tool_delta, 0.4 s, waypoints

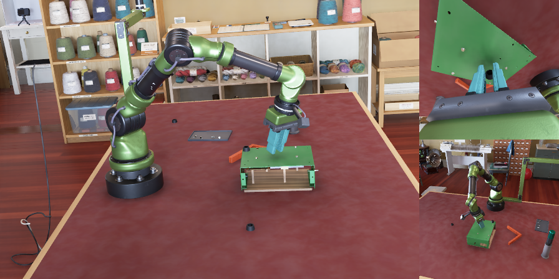R 139 569 1478, -24 95 20, -79 -7 -61, 20. Camera 680, -3 34 94, 100 8 0

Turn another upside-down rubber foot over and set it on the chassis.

R484535507487480547480
